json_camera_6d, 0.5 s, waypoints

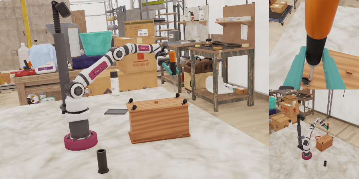R 209 -93 1614, 35 60 -72, -93 17 -31, 29. Camera 608, -8 -97 -22
{"arm": {"position": [0.209, -0.093, 1.614], "rotation": [0.066, -0.778, -0.625, -0.934, 0.172, -0.313], "gripper": 0.029}}

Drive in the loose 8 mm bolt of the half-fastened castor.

{"arm": {"position": [0.212, -0.079, 1.616], "rotation": [0.067, -0.779, -0.624, -0.934, 0.171, -0.314], "gripper": 0.000}}
